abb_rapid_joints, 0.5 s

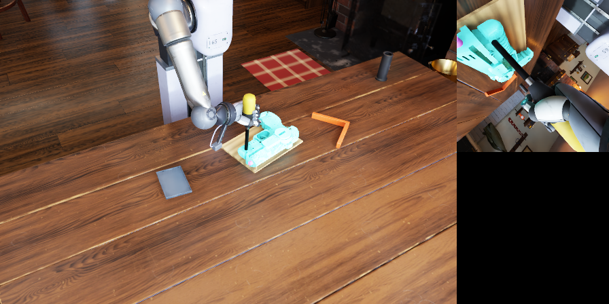R joints 128 20 1 92 -122 77 -53, 506 -67 167, 56 80 -23, -83 53 -18, 0, tips 31 50 88, 16 28 68, 4 26 65, -7 22 61. Torso joints 708. Base. Camera 1259 -654 884, -63 39 -67, 52 85 1
MoveAbsJ [127.6,19.7,0.9,92.2,-122.3,76.8,-53.5], vmax, fine, tool0;
g_MoveTo 0.0;
Set_thumb [31.0,50.1,88.0];
Set_index [16.2,27.9,67.6];
Set_middle [4.4,25.8,65.3];
Set_ring [-7.0,21.6,60.8];
Set_torso [707.7];
Set_base [0.0,0.0,0.0];

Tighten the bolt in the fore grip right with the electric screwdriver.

MoveAbsJ [127.2,19.9,1.0,92.1,-122.2,76.6,-53.9], vmax, fine, tool0;
Set_thumb [29.2,61.3,81.8];
Set_index [17.0,36.7,42.4];
Set_middle [4.6,35.5,43.0];
Set_ring [-8.8,36.5,41.9];
Set_base [0.1,-0.1,0.0];
